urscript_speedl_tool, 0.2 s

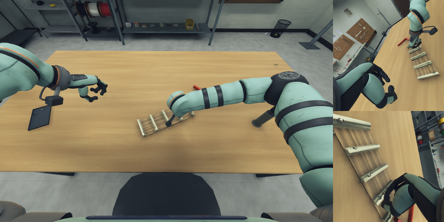R 63 518 316, 40 92 -4, -46 24 85, 0, tips 15 33 91, 17 43 92, 5 37 53. L -244 325 276, 0 100 1, -58 1 -82, 4, tips 14 -27 91, 15 -51 92, 5 -36 62. Base. Head 0 48. Camera 576, 0 83 55, 100 0 0

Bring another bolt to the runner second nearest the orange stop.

speedl(in_tool([0.004, 0.001, 0.000, -0.01, -0.01, 0.01]), a=5) # right
rq_move(255) # right
set_thumb([0.000, 0.000, 0.000]) # right
set_index([-0.001, 0.006, 0.004]) # right
set_middle([0.000, 0.000, 0.000]) # right
speedl(in_tool([0.008, -0.006, 0.006, -0.04, 0.03, 0.09]), a=5) # left
rq_move(243) # left
set_thumb([0.000, 0.000, 0.000]) # left
set_index([0.000, 0.000, 0.000]) # left
set_middle([0.000, 0.000, 0.000]) # left
set_base([0.000, 0.000, 0.00])
set_head([0.00, 0.00])
